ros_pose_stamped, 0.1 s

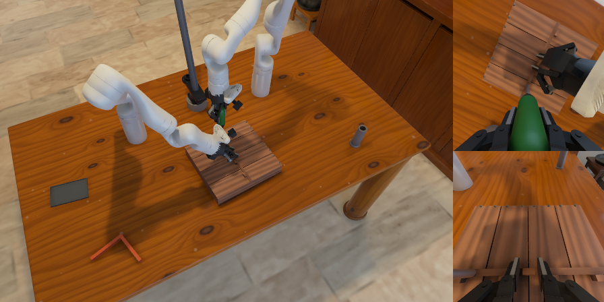R 391 -9 850, -3 64 -77, 100 5 0, 28. L 302 -19 997, 1 2 -100, 50 -87 -1, 36. Camera 1078 -391 1966, -51 27 -82, 45 89 1
right_pose: {position: {x: 0.3910, y: -0.0093, z: 0.8498}, orientation: {x: -0.647, y: -0.683, z: -0.234, w: 0.247}}
right_gripper: {position: 0.0278}
left_pose: {position: {x: 0.3022, y: -0.0189, z: 0.9969}, orientation: {x: -0.966, y: -0.257, z: -0.008, w: 0.007}}
left_gripper: {position: 0.0365}

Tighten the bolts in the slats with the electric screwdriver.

left_pose: {position: {x: 0.3022, y: -0.0189, z: 1.0019}, orientation: {x: -0.966, y: -0.257, z: -0.009, w: 0.007}}
left_gripper: {position: 0.0000}
